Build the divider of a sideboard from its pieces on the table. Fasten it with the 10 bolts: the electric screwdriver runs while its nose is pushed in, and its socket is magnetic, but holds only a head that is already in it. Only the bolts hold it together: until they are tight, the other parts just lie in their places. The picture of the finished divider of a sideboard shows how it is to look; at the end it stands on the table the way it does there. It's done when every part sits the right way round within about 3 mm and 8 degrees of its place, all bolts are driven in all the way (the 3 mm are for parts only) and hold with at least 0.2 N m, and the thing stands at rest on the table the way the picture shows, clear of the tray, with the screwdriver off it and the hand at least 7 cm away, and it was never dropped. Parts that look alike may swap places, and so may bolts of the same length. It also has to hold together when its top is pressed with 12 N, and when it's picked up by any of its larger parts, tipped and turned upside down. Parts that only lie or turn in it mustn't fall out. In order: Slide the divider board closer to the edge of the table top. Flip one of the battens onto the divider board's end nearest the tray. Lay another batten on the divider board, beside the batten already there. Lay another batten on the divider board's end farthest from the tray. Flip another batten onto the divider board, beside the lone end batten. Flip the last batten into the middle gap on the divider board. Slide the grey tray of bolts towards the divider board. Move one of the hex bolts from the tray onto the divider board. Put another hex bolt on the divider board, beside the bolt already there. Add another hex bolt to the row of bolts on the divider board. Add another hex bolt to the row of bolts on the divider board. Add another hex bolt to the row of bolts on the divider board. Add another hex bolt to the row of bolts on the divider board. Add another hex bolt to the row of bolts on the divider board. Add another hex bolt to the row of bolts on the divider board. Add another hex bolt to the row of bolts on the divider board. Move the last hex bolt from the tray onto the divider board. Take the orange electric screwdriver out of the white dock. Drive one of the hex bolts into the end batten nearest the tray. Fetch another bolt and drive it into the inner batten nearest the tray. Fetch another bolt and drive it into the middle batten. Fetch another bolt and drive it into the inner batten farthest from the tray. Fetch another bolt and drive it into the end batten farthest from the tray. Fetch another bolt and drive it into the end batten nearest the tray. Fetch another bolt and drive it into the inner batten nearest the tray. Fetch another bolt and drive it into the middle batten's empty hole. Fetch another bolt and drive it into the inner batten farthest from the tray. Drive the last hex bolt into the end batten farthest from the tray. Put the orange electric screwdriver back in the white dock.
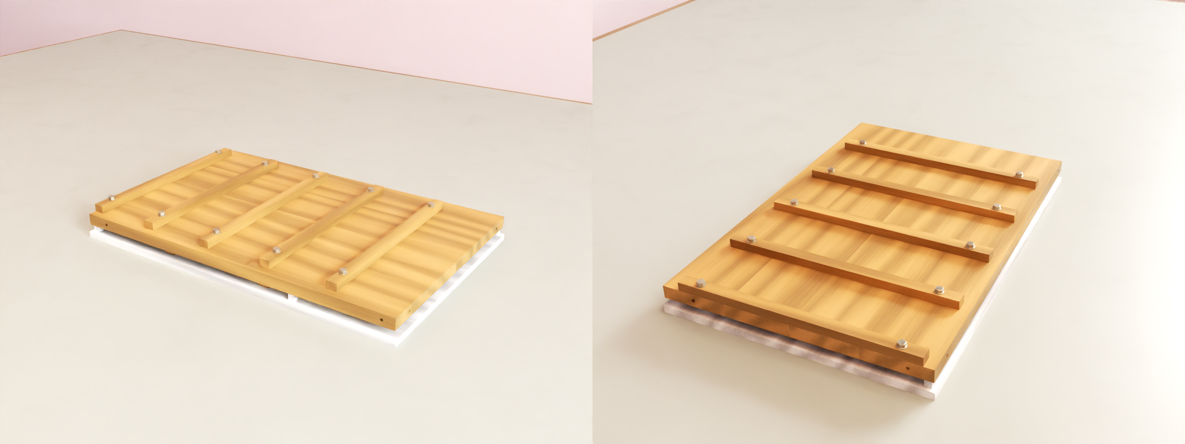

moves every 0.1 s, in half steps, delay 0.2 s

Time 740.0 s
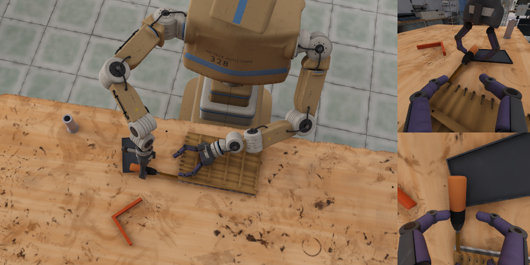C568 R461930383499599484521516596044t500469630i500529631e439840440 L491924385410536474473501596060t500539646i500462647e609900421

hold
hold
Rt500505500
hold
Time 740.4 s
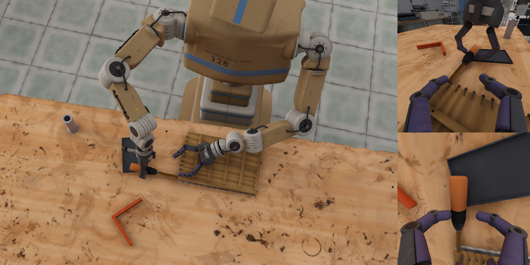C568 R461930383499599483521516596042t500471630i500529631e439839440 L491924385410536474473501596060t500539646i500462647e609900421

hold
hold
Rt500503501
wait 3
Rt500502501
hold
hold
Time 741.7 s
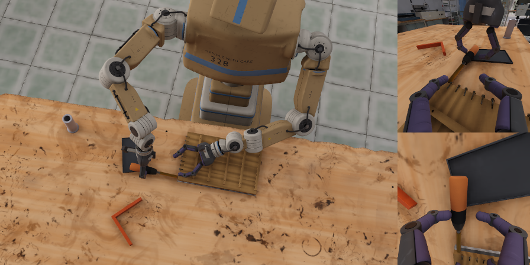C568 R461930383499599484521516596042t500471630i500529631e439840440 L491924385410536474473501596060t500539646i500462647e609900421

Rt500503502
hold
Rt500503501
hold
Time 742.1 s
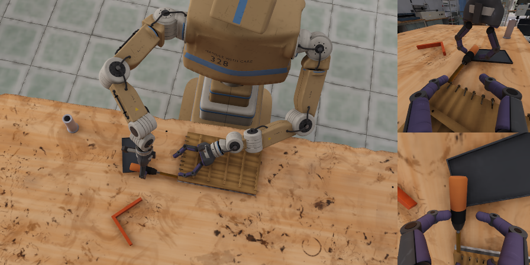C568 R461930383499599484521516596043t500470631i500529631e439840440 L491924385410536474473501596060t500539646i500462647e609900421

Rt500505499
Rt500506499
hold
Rt500507499
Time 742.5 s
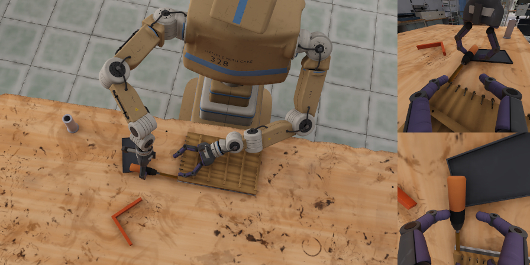C568 R461930383499599484521516596045t500468632i500529631e439840440 L491924385410536474473501596060t500539646i500462647e609900421

hold
Rt500507499
hold
Rt500507499
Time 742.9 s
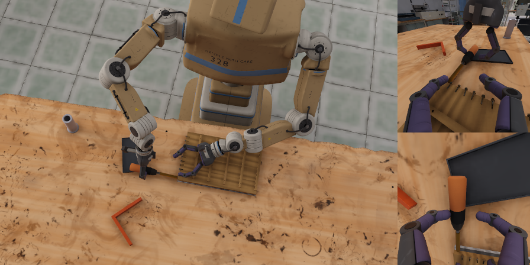C568 R461930383499599484521516596044t500469631i500529631e439840440 L491924385410536474473501596060t500539646i500462647e609900421

Rt500507499
Rt500507499
hold
hold
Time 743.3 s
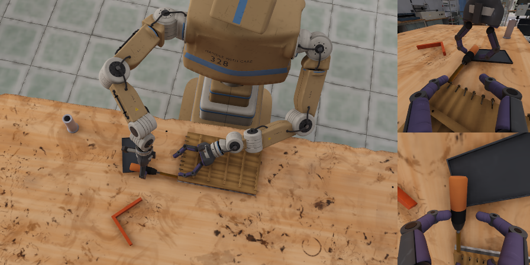C568 R461930383499599484521516596042t500471630i500529631e439840440 L491924385410536474473501596060t500539646i500462647e609900421

hold
hold
Rt500504501
hold
Rt500503501
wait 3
Rt500502502
hold
hold
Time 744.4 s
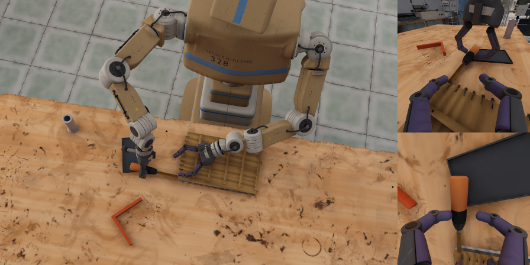C568 R461930383499599484521516596041t500472629i500529631e439840440 L491924385410536474473501596060t500539646i500462647e609900421

hold
hold
hold
hold
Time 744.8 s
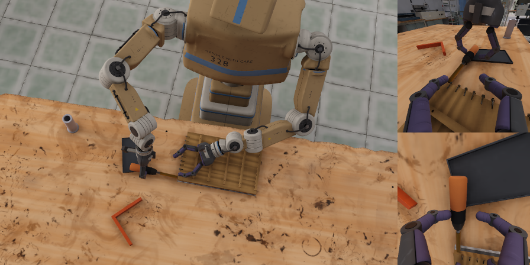C568 R461930383499599484521516596043t500470631i500529631e439840440 L491924385410536474473501596060t500539646i500462647e609900421

Rt500505499
hold
Rt500506499
Rt500506499
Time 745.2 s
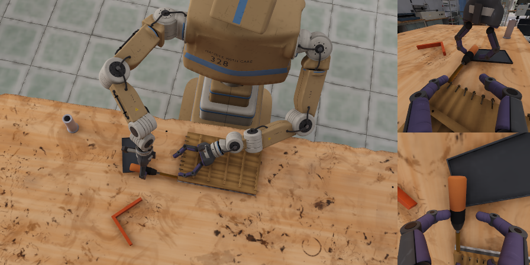C568 R461930383499599484521516596044t500469631i500529631e439840440 L491924385410536474473501596060t500539646i500462647e609900421

hold
Rt500506499
hold
hold
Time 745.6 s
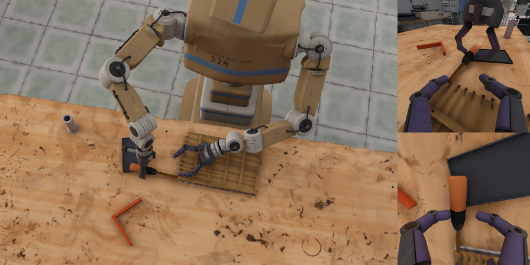C568 R461930383499599484521516596043t500470630i500529631e439840440 L491924385410536474473501596060t500539646i500462647e609900421

Rt500505500
hold
hold
R503506505505500502500t500503501
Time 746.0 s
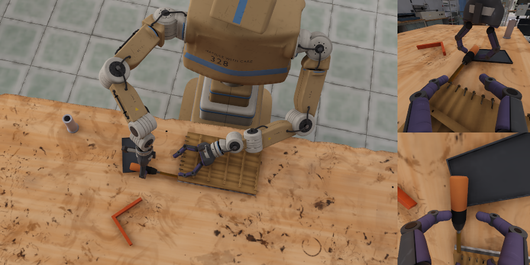C568 R461930383499599484521516596041t500471629i500529631e439840440 L491924385410536474473501596060t500539646i500462647e609900421

R504508503510500502500
R506508499513500503500t500502502
R508508498515500504500t500502502
R509508495518500504500
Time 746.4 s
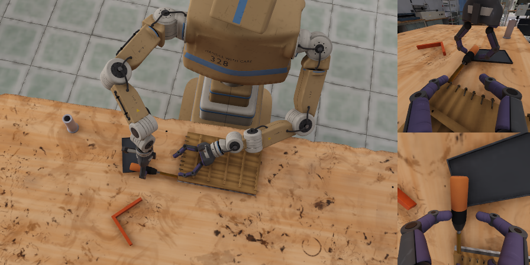C568 R460930383498599486521514597041t500471629i500529631e441840438 L491924385410536474473501596060t500539646i500462647e609900421

R508504494516500505500
R509502495511500504500t500502500
R508504498t500501500
R505506502501498502500
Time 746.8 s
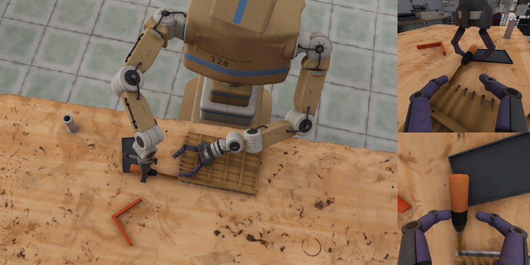C568 R461932381496600498521503598041t500471631i500529631e452841432 L491924385411536474473501596060t500539646i500462647e609900421

R504506503t500499500
R504504503
hold
hold
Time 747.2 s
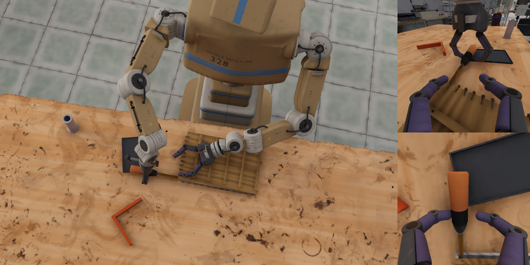C568 R462933381495600500520501598042t500471631i500529631e456843431 L491924385410536474473501596060t500539646i500462647e609900421

hold
R502498504t500501500
hold
hold
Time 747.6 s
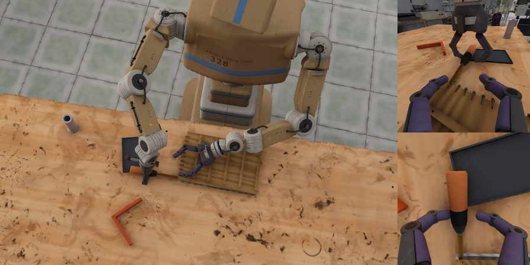C568 R462933381495600500520501598043t500470631i500529631e456843431 L491924385410536474473501596060t500539646i500462647e609900421

hold
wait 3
Rt500501499
hold
hold
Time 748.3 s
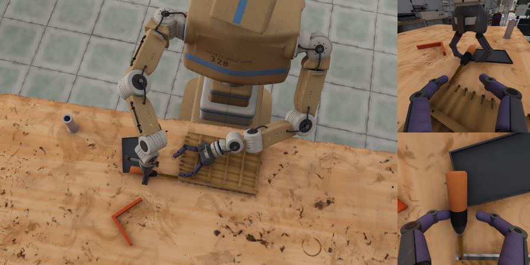C568 R462934381495600500520501598043t500469632i500529631e456843430 L491924385410536474473501596060t500539646i500462647e609900421

hold
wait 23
R502496504501500502500t500499500i500497499
R501496502502498504500t500504498i500490496
R502496499502496504500t500508497i500485494
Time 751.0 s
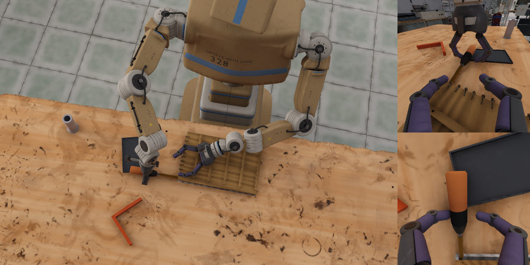C568 R462934381494600500520501598043t500469631i500529631e456843430 L491924385410536474473501596060t500539646i500462647e609900421

R501494497500494504500t500513495i500481491
R501494497500494504500t500508497i500490496
R501494497500496504500t500509497i500491498
R502494499500496504500t500510496i500488496
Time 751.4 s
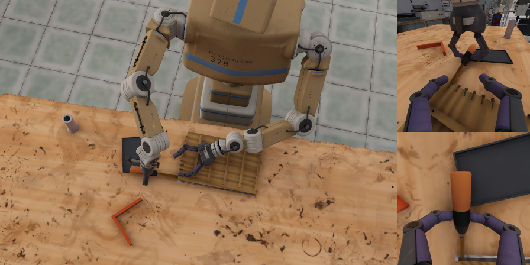C568 R462933380492600501517501598025t500475629i500517626e459843429 L491924385410536474473501596060t500539646i500462647e609900421

R502494499t500509497
R503494501499498503500i500487495
Rt500506499i500491497
Rt500504499i500493497
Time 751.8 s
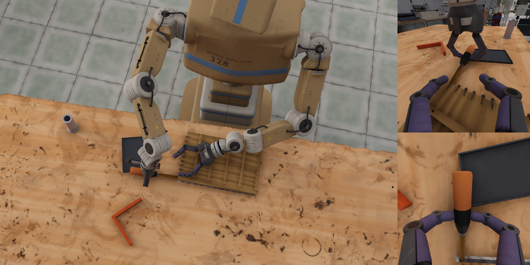C568 R462933378489599501515501599024t500477629i500518629e462844429 L491924385410536474473501596060t500539646i500462647e609900421

Rt500503500i500495498
Rt500506498i500490495
Rt500511494i500483490
Rt500514492i500479487
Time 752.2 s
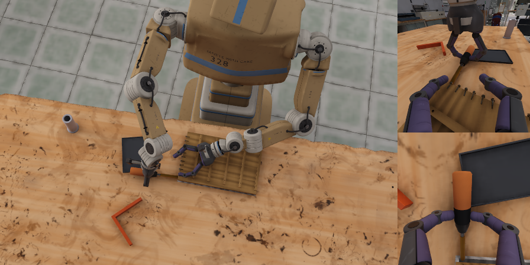C568 R462933378489599501514501599025t500477631i500518630e462843429 L491924385410536474473501596060t500539646i500462647e609900421

hold
Rt500515493i500478486
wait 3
Ri500477486
hold
Ri500477485
hold
hold
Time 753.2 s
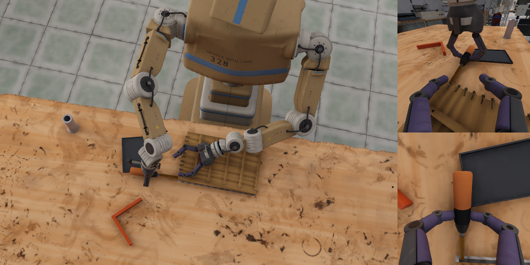C568 R462933378489599501514501599023t500477630i500517630e462843429 L491924385410536474473501596060t500539646i500462647e609900421

hold
hold
hold
hold
hold
Rt500514493i500477484
hold
hold
hold
Rt500514494
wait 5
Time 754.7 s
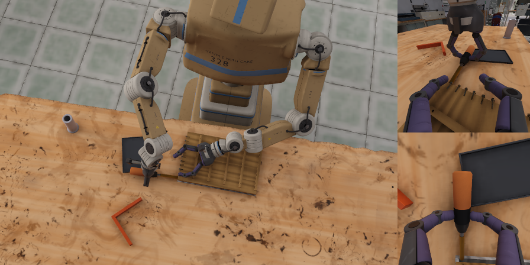C568 R462933378489599501514501599023t500477631i500517630e462843429 L491924385410536474473501596060t500539646i500462647e609900421

Ri500477483
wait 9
R500496504
R498494505
R496494504
R494490505
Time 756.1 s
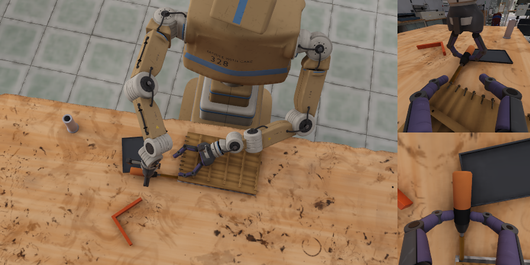C568 R462933379489599501514501599023t500477631i500517630e462843429 L491924385410536474473501596060t500539646i500462647e609900421

R491488509
R489486510
R488488513497502499500
R490492516494504496500
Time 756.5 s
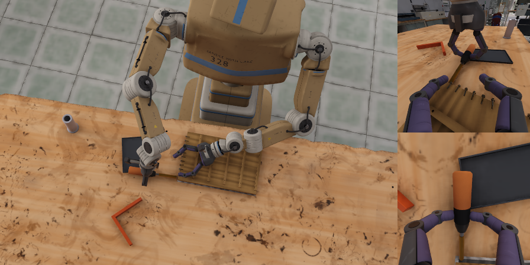C568 R460932379489599501514501599023t500477631i500517630e460842429 L491924385410536474473501596060t500539646i500462647e609900421

R492494520490504494500i500477482
R496494522487506491500t500514494
R498496523485506492500
R499498521487506493500
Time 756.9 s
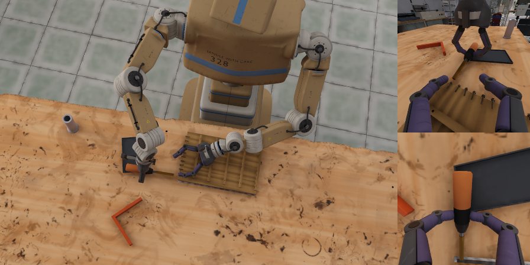C568 R458931382491600496516505599023t500477631i500517630e451840433 L491924385410536474473501596060t500539646i500462647e609900421

R503498514489504492500i500477483
R503498510493502495500t500515493
R504496507
hold
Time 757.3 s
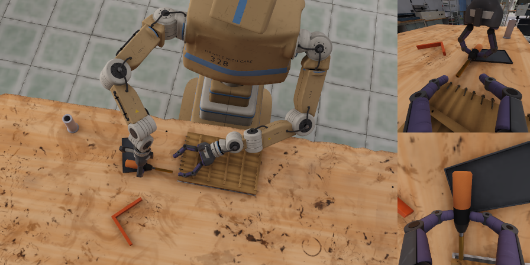C568 R457931385496599487521514597024t500477631i500517629e439840440 L491924385410536474473501596060t500539646i500462647e609900421

R502496504
hold
hold
hold
hold
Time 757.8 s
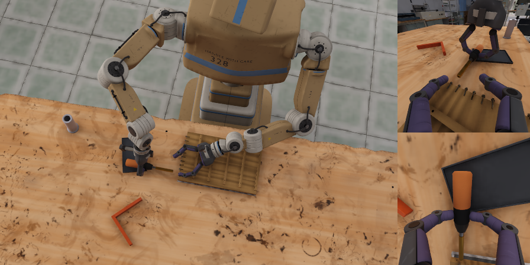C568 R457932386497599486522515597024t500477631i500517629e438840441 L491924385411536474473501596060t500539646i500462647e609900421

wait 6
Rt500515494
hold
hold
Rt500515493
hold
hold
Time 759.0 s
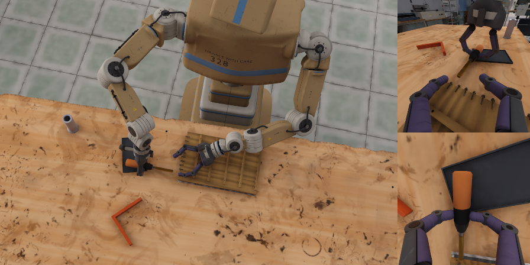C568 R457932386497599486522515597024t500477632i500517629e438840441 L491924385410536474473501596060t500539646i500462647e609900421

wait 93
Rt500516492
hold
hold
hold
hold
hold
hold
hold
hold
hold
hold
hold
hold
hold
hold
hold
hold
hold
hold
hold
hold
hold
hold
hold
hold
hold
hold
hold
hold
hold
hold
hold
hold
hold
R503496501
R504496500
R507496496
R510496493
R512496494
R511494495
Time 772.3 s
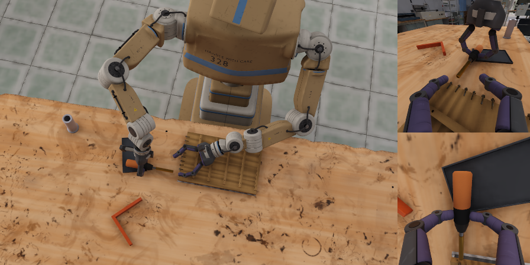C568 R458932385497599486522515597024t500477632i500517629e439840440 L491924385410536474473501596060t500539646i500462647e609900421

R507494496
R504496500
R504496503
hold
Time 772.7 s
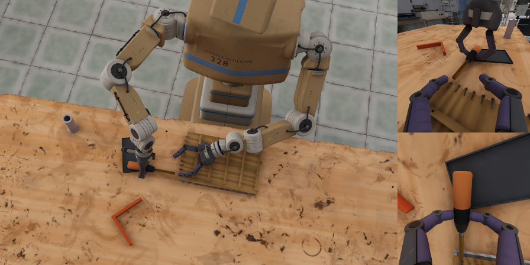C568 R460932383497599486522515597024t500477632i500517629e441841439 L491924385411536474473501596060t500539646i500462647e609900421

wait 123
R504496504
hold
R504494507
Re505494497
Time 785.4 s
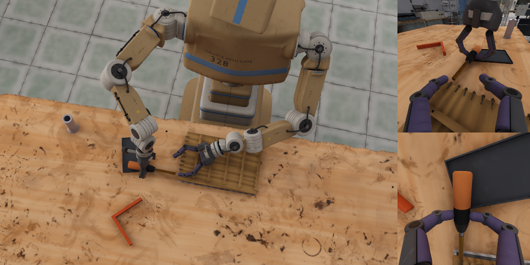C568 R460932384497599486521515597024t500477632i500517629e441841439 L491924385410536474473501596060t500539646i500462647e609900421

hold
R502496504
hold
Rt500515493
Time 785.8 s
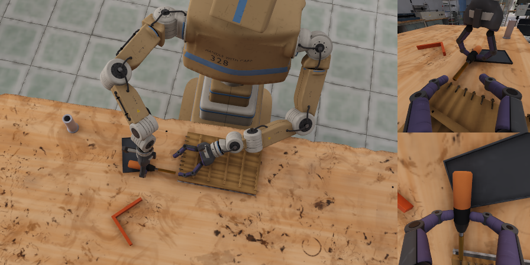C568 R460932384497599486521515597024t500477632i500517629e441839439 L491924385410536474473501596060t500539646i500462647e609899421

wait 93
R503494501 L504498503
R504494500499500503500 L503500505
R507494501 L505502509
R509494500501498502500 L505504509501498502500
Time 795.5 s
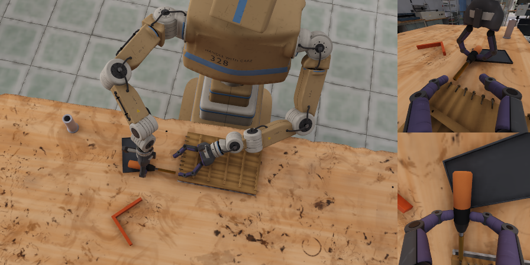C568 R460932384497599486522515597024t500477632i500517629e440840439 L491925385410536474473501596060t500539646i500462647e609899421

R509494500 L504506507
R507494501 L503506505
R505496502 L502502504
R504496500 L501500502
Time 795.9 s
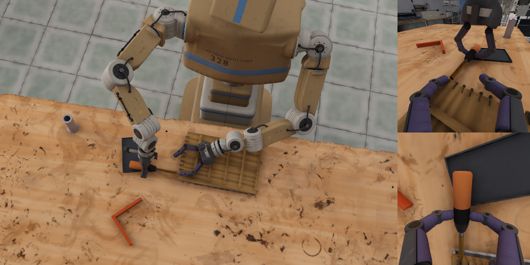C568 R461931384496599486520515597024t500477632i500517629e442839438 L492926386411536473472500596060t500539646i500462647e610900423

L501500502
hold
hold
hold
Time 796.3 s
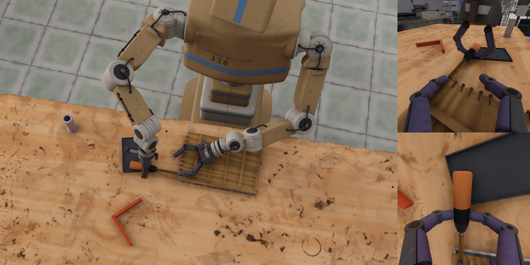C568 R462931383496599486521515597024t500477632i500517629e443840437 L492927386410536473472500596060t500539646i500462647e610901423

hold
hold
Li500501499
L503500501
L503504501
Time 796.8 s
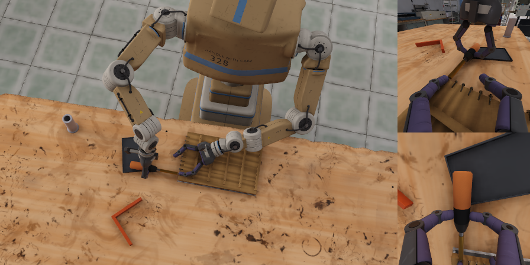C568 R462931383496599486521515597024t500477632i500517629e443840437 L492927386410536473472501596060t500539646i500462647e610901423

L502504504
L502506504i500499500
hold
L504504503
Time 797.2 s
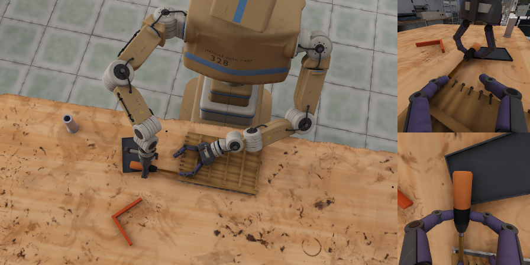C568 R462931384496599486521515597024t500477632i500517629e443840437 L491928386410535473472501596059t500539646i500463646e609901423

Li500499501
hold
hold
hold
